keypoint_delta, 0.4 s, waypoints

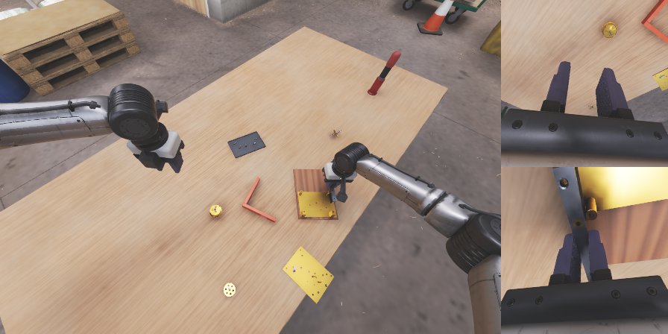R 308 673 324, 1 100 0, -100 1 1, 14. L -205 423 256, 0 100 0, 99 0 -14, 34. Base. Head 8 60. Camera 716, 0 87 50, 100 0 0

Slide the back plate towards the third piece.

R489500493484500500512500500 L500500500 B500500500
